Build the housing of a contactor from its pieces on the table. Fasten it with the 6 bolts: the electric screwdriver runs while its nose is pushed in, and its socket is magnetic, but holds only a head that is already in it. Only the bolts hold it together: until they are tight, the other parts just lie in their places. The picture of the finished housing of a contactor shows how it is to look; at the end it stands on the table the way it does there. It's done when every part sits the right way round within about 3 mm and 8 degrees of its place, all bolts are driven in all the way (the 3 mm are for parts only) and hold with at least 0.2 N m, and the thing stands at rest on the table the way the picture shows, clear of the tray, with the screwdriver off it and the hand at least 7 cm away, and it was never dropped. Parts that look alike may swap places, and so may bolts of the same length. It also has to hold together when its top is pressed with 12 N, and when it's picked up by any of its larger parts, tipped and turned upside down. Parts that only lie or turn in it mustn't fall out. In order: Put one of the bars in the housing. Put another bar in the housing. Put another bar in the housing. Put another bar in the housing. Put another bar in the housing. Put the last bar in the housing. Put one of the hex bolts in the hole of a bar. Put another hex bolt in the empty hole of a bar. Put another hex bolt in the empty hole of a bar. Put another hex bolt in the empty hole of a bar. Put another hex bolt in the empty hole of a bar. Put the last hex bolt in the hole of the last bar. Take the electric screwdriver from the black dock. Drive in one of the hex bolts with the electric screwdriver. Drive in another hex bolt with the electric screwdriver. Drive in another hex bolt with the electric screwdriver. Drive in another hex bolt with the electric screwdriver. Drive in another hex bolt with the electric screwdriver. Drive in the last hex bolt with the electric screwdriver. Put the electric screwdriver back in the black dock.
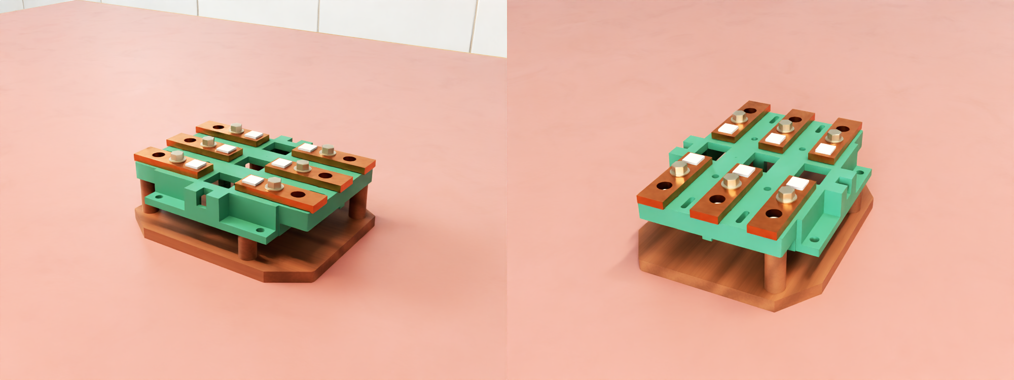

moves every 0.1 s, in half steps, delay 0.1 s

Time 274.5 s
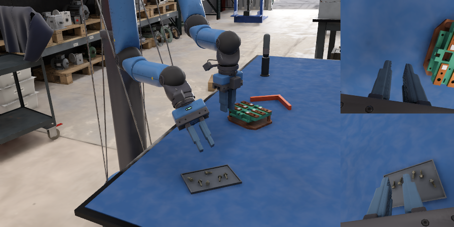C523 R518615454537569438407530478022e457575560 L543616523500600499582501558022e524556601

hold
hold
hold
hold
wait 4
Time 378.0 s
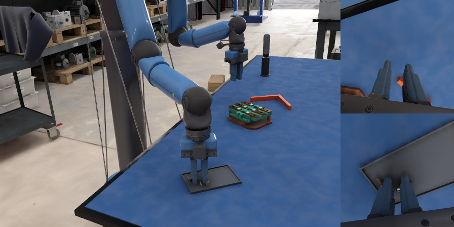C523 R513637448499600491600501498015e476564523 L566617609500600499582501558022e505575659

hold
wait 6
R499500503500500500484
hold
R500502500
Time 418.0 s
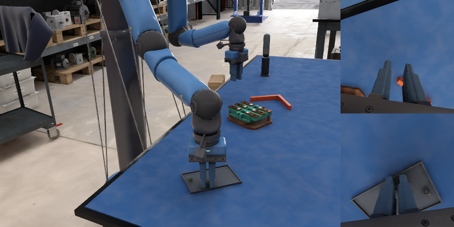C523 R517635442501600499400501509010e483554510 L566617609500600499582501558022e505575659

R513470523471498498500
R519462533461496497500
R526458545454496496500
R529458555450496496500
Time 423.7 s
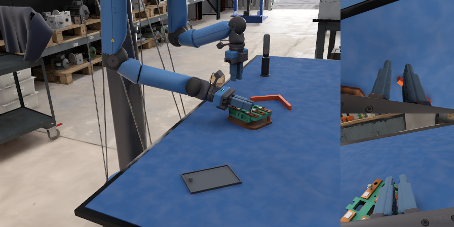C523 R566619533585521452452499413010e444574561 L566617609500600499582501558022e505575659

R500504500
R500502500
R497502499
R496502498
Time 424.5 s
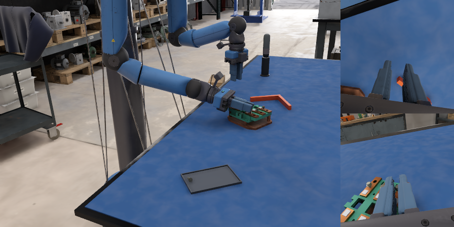C523 R566620533586521453452499412010e445574561 L566617609500600499582501558022e505575659

R500506500
R500510500
hold
R500502500
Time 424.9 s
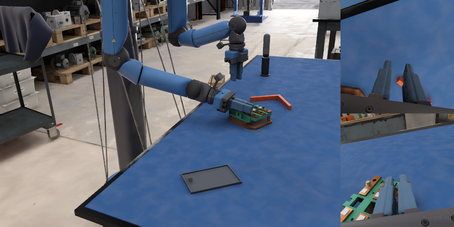C523 R566621533586521453452499412010e445574561 L566617609500600499582501558022e505575659

hold
hold
hold
hold
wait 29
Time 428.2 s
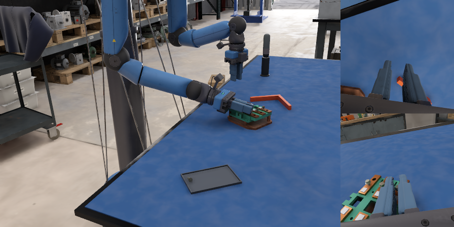C523 R567622533586521453452499412010e445574561 L566617609500600499582501558022e505575659

hold
hold
hold
hold
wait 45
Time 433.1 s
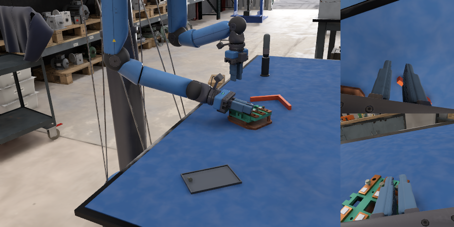C523 R567622533586521453452499412010e445574561 L566617609500600499582501558022e505575659

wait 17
R500500500500500500515
R500500500500500500507
hold
hold
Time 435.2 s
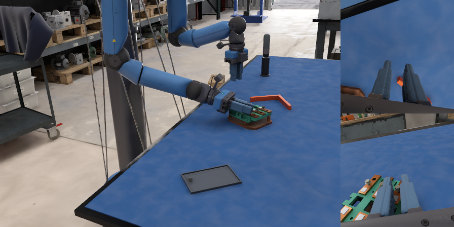C523 R566622533586521453452499412023e445574561 L566617609500600499582501558022e505575659

hold
hold
hold
R498496501
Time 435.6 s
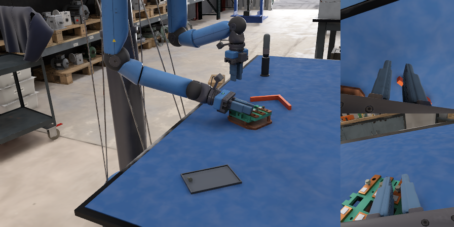C523 R567622533586521453452499412017e446574561 L566617609500600499582501558022e505575659

R497492502
R494486501
R490482499500502500500
R482482485499508503500
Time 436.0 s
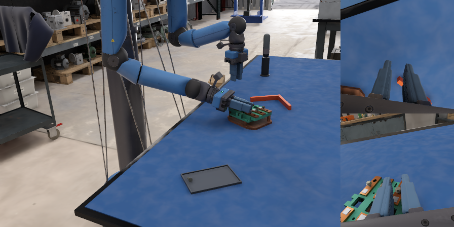C523 R565620533585521452452499413017e444574561 L566617609500600499582501558022e505575659

R475482468500514504500
R466482448502524508500
R456484431504532511500
R451490418506538515500
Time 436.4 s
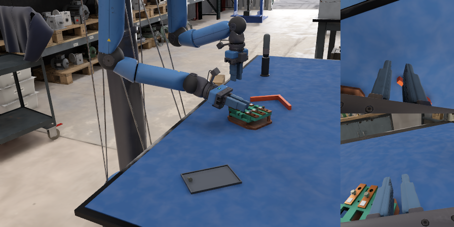C523 R558615522575526439437497422017e439573562 L566617609500600499582501558022e505575659

R448496408508542518500
R444502405514542520500
R439506406516542521500
R440508410521542520500
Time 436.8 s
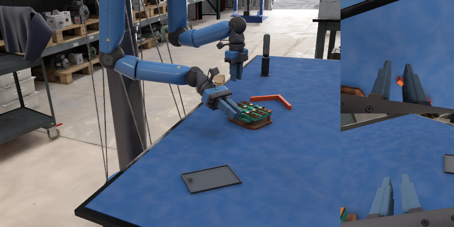C523 R545615502547542423417492445017e442573564 L566617609500600499582501558022e505575659

R439508413524540518500
R439508413529536518500
R439508413530534517500
R441508412534530515500
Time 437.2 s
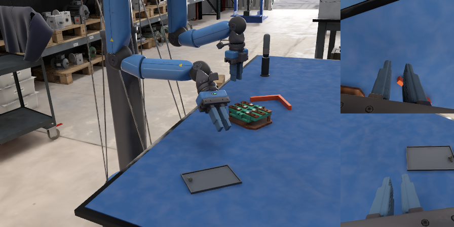C523 R531617483519563425406489467017e451575564 L566617609500600499582501558022e505575659

R443508413537526513500
R444510417540520510500
R444514422543516508500
R448522424547512506500
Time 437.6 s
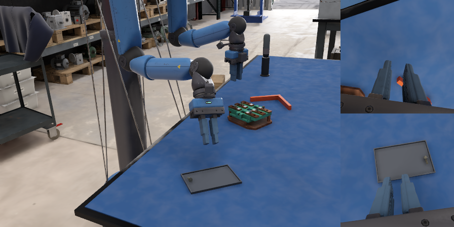C523 R519620465503585447403490479017e463574554 L566617609500600499582501558022e505575659

R452530424550506504500
R455538433552502503500
R460540447549500502500
R468534460542500501500
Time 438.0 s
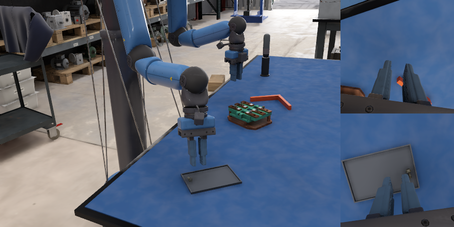C523 R509629450500599483402496479017e473568531 L566617609500600499582501558022e505575659

R478526473532500500500
R488516486521498500500
R494508494
R497504499502500499500
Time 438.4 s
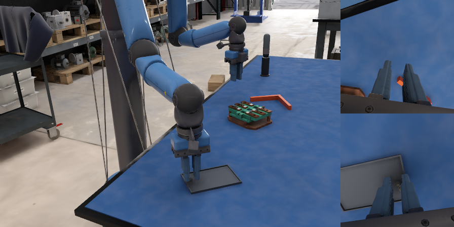C523 R506633446500600500403500478017e475562519 L566617609500600499582501558022e505575659

hold
hold
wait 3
R501500502
R504506502
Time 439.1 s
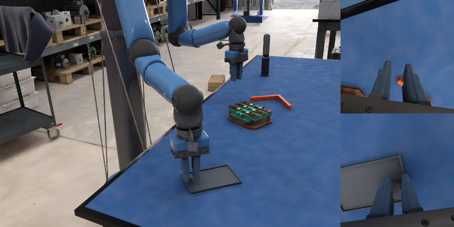C523 R505634446501600501403501478017e475562518 L566617609500600499582501558022e505575659

R504510502
R500510500
R497508499
hold
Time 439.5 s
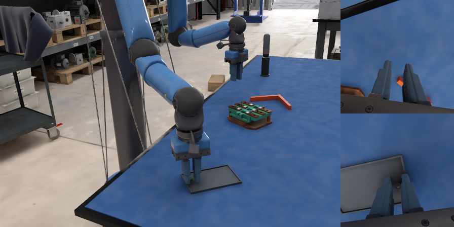C523 R506636446501600501403501478017e475562518 L566617609500600499582501558022e505575659

R498502501500500500482
hold
R498502501
R500502500
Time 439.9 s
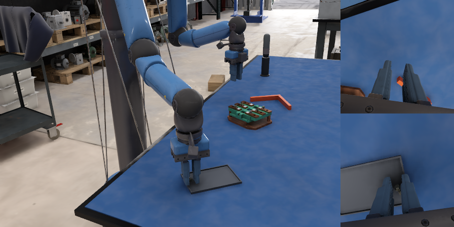C523 R506636446501600501403501478017e475562518 L566617609500600499582501558022e505575659

hold
hold
hold
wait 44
R501496502
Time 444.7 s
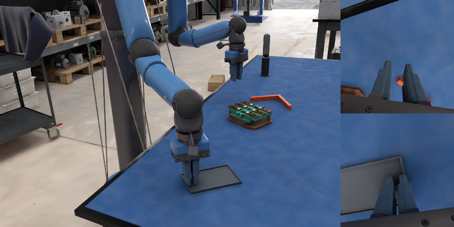C523 R506637446501600501403501478010e475562518 L566617609500600499582501558022e505575659

R502490503498500501500
R506480510491500500500
R512472521484502500500
R519468537475502500500
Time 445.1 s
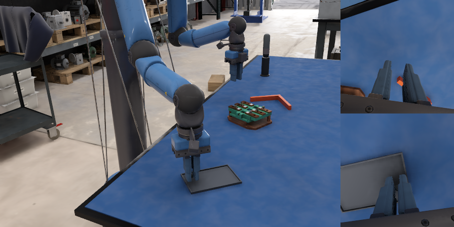C523 R507633449500600494402499478010e474565525 L566617609500600499582501558022e505575659

R526464550466502501500
R535460561462504501500
R540460567459502500500
R545466571460500498500
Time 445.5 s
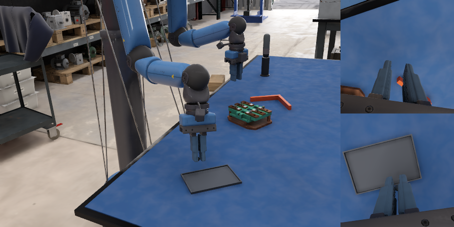C523 R513625460499595470402493481010e470571540 L566617609500600499582501558022e505575659

R544472574463498496500
R544480576468494495500
R543486579471490493500
R545488580471488493500
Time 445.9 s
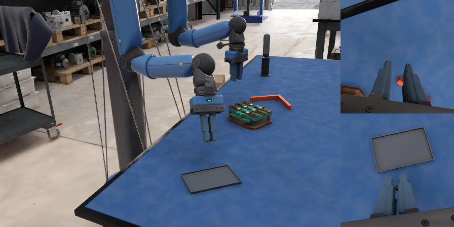C523 R523619476503584445402491480010e461575557 L566617609500600499582501558022e505575659

R546492582473486493500
R547496579473482490500
R546498577475478489500
R546500582478476485500
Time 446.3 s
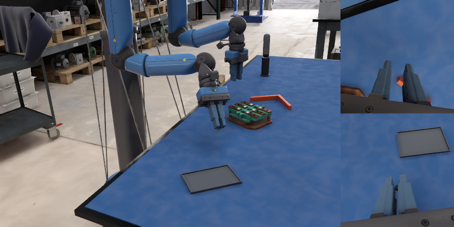C523 R534617496518568429405492469010e449574564 L566617609500600499582501558022e505575659

R548500585478474482500
R550498589480472481500
R551498590482472480500
R554498591484470479500
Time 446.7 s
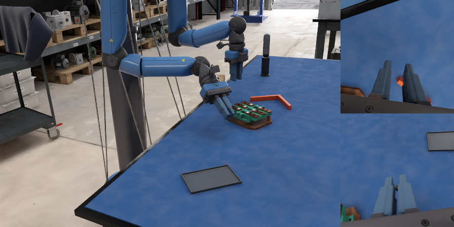C523 R544617513539554425412498453010e444574562 L566617609500600499582501558022e505575659

R554498591485470478500
R552496592489470476500
R552494592492468477500
R552496592494468478500
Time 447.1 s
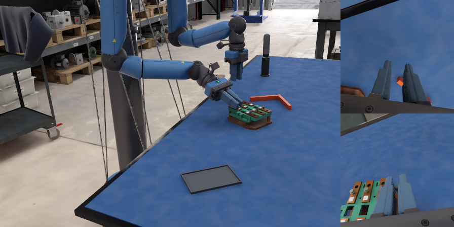C523 R556616534563537432425506434010e444574559 L566617609500600499582501558022e505575659

R549500590495470480500
R542504577496472481500
R531508563498476485500
R523510549500482488500
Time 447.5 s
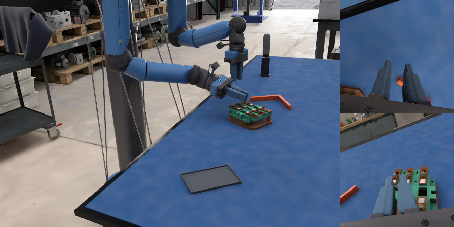C523 R566616552581524446443513419010e448574558 L566617609500600499582501558022e505575659

R517510534501488493500
R510508517
R503504505
R501502502
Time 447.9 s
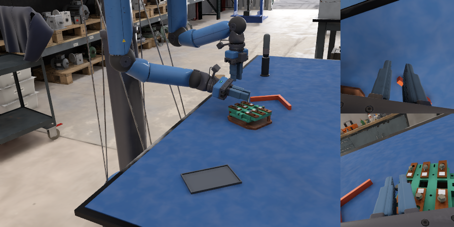C523 R569618558586520453449516415010e451575559 L566617609500600499582501558022e505575659

R500504500
hold
hold
hold
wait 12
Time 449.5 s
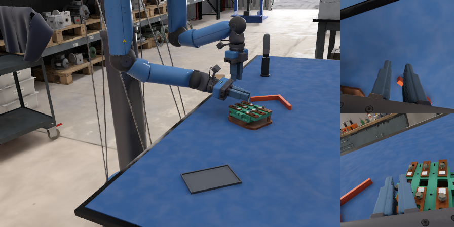C523 R569619558586520453449516415010e451575559 L566617609500600499582501558022e505575659

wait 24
R500502500
R501506502
R502506503
R501504502
R501504502
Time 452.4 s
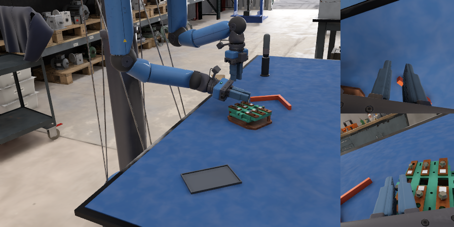C523 R569620559586520452449516415010e452575559 L566617609500600499582501558022e505575659

R503504501
R500502500
R497498502
R497498499
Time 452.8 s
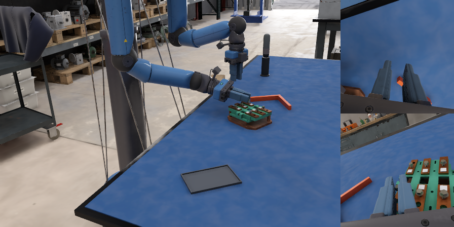C523 R569620559586520452449516415010e453575560 L566617609500600499582501558022e505575659

R501500497
hold
R500502500
hold
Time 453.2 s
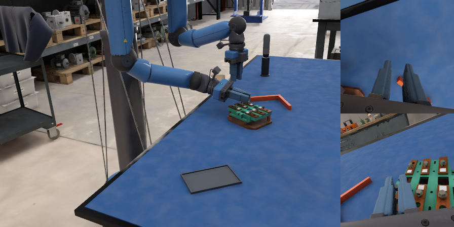C523 R569620558586520453449516415010e453575559 L566617609500600499582501558022e505575659

R500502500
R500502500
hold
hold
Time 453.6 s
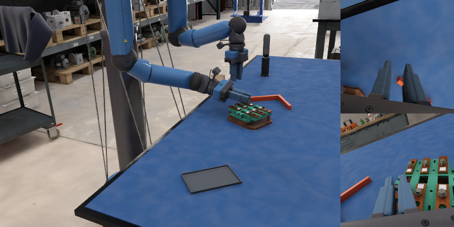C523 R569621558586520453449516415010e453575560 L566617609500600499582501558022e505575659

hold
hold
hold
hold
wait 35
